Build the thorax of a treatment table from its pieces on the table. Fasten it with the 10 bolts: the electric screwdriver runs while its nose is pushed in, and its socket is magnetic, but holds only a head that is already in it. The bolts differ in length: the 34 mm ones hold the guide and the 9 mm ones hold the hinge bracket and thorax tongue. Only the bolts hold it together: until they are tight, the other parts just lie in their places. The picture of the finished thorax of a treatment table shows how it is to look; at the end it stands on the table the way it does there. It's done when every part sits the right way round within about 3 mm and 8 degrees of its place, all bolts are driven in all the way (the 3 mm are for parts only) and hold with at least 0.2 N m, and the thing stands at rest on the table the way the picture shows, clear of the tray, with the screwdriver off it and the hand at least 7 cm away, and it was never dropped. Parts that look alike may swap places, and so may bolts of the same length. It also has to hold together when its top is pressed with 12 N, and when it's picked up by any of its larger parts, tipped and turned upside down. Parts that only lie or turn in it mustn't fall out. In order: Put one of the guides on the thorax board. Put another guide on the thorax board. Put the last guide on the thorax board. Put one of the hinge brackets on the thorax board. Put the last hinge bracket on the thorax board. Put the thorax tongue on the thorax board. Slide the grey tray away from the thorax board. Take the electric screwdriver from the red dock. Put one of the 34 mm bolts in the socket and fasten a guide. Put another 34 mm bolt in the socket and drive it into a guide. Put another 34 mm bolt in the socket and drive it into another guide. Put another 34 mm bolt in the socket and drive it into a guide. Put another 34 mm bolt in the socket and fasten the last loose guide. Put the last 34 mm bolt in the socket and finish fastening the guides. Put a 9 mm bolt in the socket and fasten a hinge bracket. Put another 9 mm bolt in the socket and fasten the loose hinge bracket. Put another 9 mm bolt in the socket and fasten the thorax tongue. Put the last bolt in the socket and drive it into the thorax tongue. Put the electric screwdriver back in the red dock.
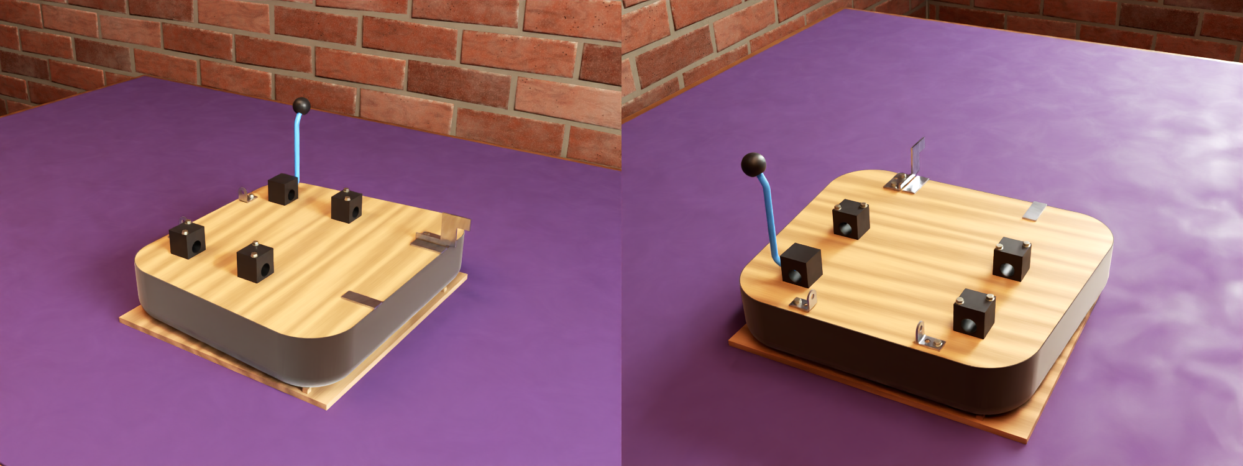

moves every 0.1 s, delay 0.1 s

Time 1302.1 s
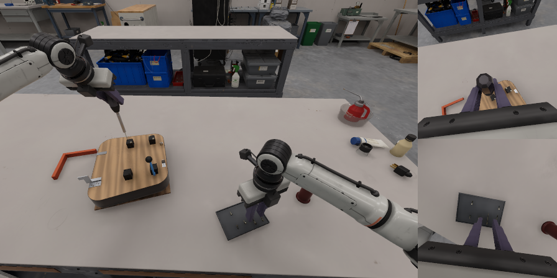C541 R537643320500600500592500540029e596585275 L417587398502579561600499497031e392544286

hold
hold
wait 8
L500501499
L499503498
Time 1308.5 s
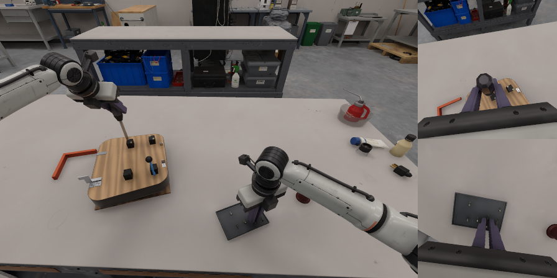C541 R537649320500600500592500540009e596586274 L417596398502579561600500497031e392548286

R499502500 Le500499501
hold
R500500501
L500507499
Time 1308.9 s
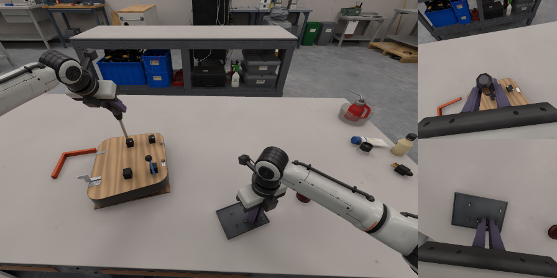C541 R537649320500600501592500540009e596586274 L417595398502579562600500497031e391546286

hold
hold
R500500500500500500491
hold
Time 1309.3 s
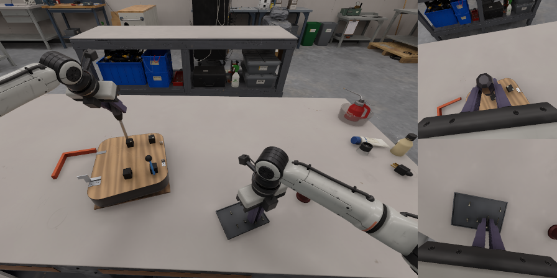C541 R537649320500600501592500540009e596586274 L417595398502579562600500497031e391546286

hold
hold
hold
hold
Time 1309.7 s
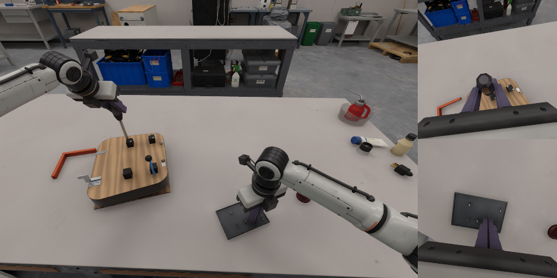C541 R537649320500600501592500540002e596586274 L417595398502579562600500497031e391546286

hold
hold
L500506499
hold
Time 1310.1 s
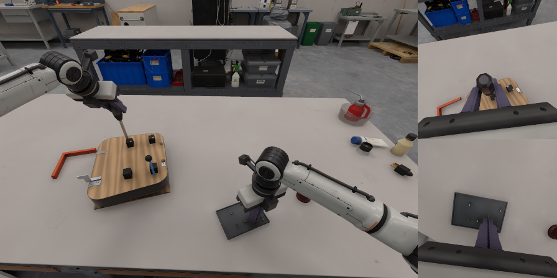C541 R537649320500600501592500540002e596586274 L417595398502579562600500497031e391546286

hold
hold
hold
hold
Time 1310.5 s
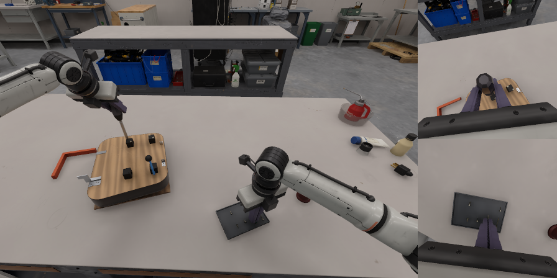C541 R537649320500600501592500540002e596586274 L417595398502579562600500497031e391546286

hold
hold
R499498500 L500506500
R500492500
